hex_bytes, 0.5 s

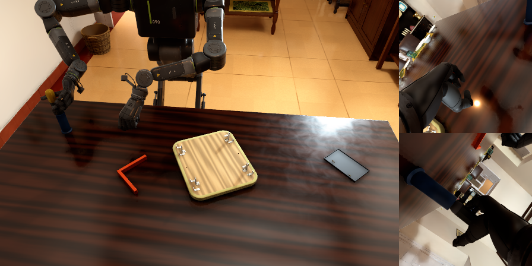R -634 784 1017, -72 9 -69, 70 12 -71, 94, tips 15 -8 124, 21 101 125, 4 101 125, -12 102 122, -28 101 104. L -297 863 960, 0 100 0, 58 0 82, 13, tips 18 -27 106, 17 -67 108, 6 -43 74, -10 -41 66, -21 -39 59. Base. Camera 943, -1 68 73, 100 1 0

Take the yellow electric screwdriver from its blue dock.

80E7FC99F800800800043800800800800800800800800800800800800800800800800800800800800800DD2800800800800800800800800800800800800800800800800800800
